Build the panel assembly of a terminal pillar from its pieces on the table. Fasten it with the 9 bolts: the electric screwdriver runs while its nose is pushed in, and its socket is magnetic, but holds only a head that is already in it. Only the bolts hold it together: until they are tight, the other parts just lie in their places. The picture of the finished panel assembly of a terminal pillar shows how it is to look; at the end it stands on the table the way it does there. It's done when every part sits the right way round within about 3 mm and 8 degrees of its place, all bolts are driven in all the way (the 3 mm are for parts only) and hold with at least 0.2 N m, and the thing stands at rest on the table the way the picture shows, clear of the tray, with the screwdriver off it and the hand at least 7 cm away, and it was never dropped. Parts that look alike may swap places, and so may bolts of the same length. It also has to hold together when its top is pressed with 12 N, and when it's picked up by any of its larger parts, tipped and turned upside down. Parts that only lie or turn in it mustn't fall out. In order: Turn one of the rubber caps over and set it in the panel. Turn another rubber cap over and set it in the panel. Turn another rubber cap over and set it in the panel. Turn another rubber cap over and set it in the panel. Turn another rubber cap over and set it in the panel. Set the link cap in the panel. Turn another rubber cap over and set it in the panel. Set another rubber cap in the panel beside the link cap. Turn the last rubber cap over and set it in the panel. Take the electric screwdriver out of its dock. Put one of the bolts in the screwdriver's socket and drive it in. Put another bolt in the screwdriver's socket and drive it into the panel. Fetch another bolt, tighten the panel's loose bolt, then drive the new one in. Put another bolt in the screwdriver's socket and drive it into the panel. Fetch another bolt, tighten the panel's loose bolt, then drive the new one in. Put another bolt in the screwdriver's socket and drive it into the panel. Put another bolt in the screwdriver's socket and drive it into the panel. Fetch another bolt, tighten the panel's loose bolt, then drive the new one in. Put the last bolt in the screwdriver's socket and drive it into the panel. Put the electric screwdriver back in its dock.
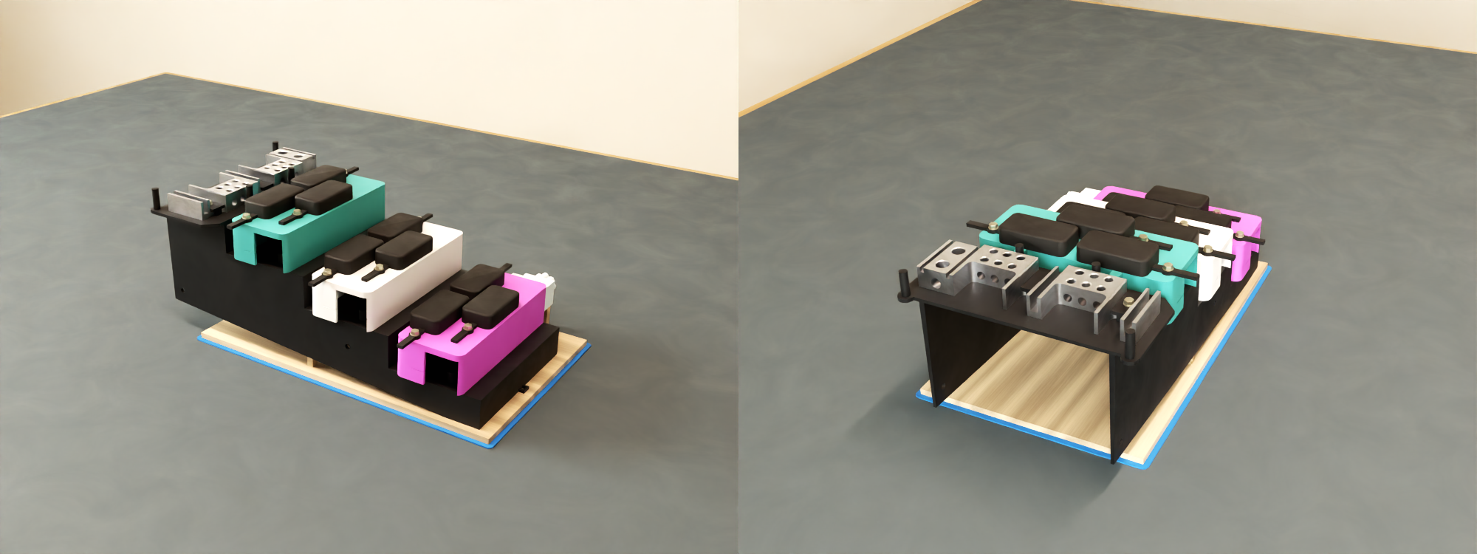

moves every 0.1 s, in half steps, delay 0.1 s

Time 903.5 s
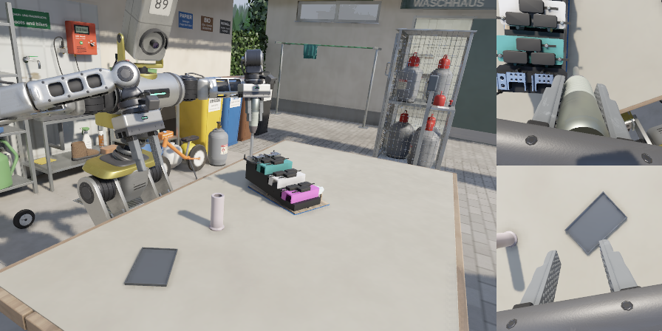C519 R447574444529594484450500413045e365541431 L509564556508599485410500456034e507541632

L469502410500516500500
L467502408498518500500e519478413
L466506405498516500500
L468502402500516500500e507482405
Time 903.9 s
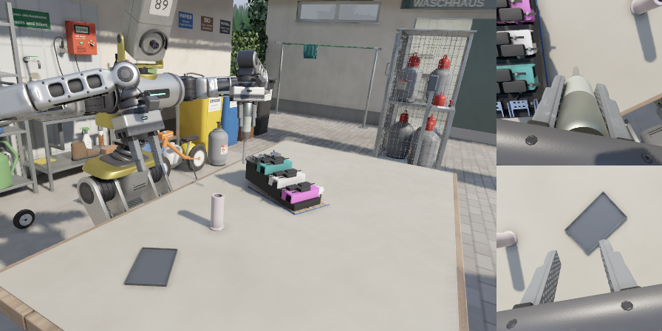C519 R447574444529594484450500413045e365542431 L502565536506599484405500468034e512536613

L466502405500516500500
L467504408498516498500
L467502408498516498500
L469502408500516500500
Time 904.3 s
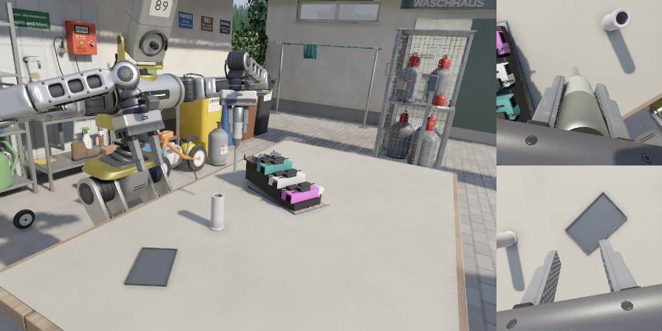C519 R447574444529594484450500413045e366542431 L495566515504599484402501479034e513534592

L471500408498516500500
L474502411498516500500
L475502421498516498500
L477500431498512498500
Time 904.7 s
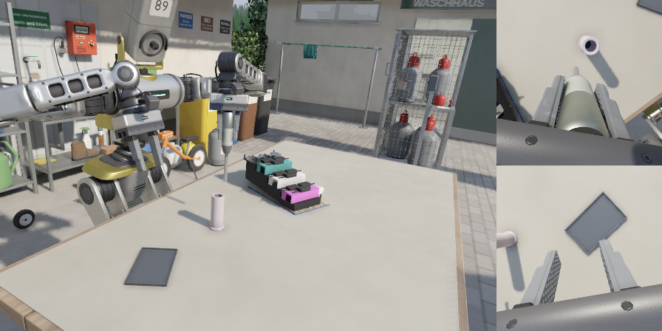C519 R447574444529594484450500413045e366542431 L488567495502599484400500491034e508532572

L482498448498508500500
L490498465500506500500
L497498482
hold
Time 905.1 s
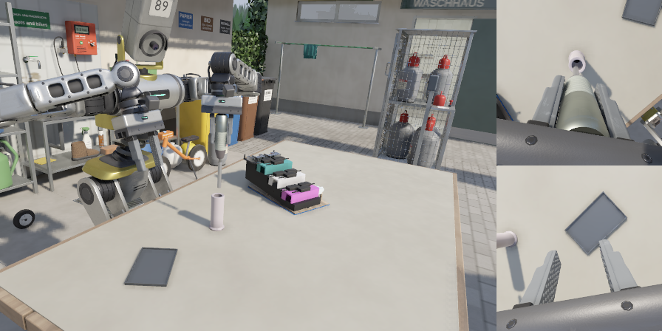C519 R447574444529594484450500413045e366542431 L485568485501599483400501498034e502532562

hold
hold
hold
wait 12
L498504500
